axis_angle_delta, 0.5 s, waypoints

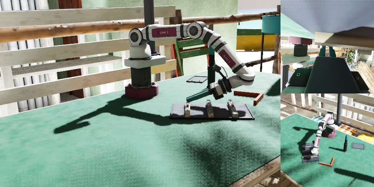R 321 12 37, -68 -62 -38, 68 -74 -2, 10. Camera 1165 -850 396, -78 56 -26, 60 80 -5

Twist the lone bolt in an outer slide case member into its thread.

position: 0.1 0.1 1.2; rotation: 0.78 0.38 0.51 6.6
